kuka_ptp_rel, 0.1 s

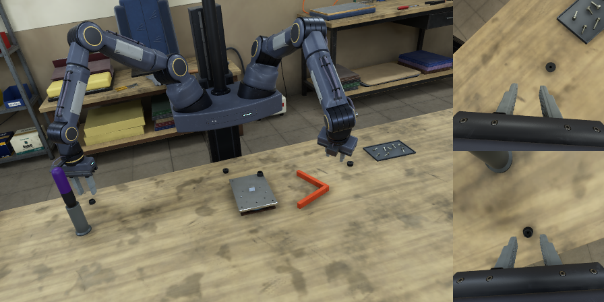R joints 50 40 0 84 -19 42 -18, 368 -576 54, 0 1 -100, -34 -94 -1, 38. L joints -2 69 -11 59 -23 82 139, 523 262 67, -46 23 -86, 72 67 -21, 36. Torso joints 537. Base. Camera 1398 -246 688, -85 14 -50, 23 97 -12

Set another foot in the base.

L: PTP_REL {A1 -0.24, A2 1.03, A3 -1.58, A4 -1.26, A5 -0.75, A6 0.78, A7 1.88}
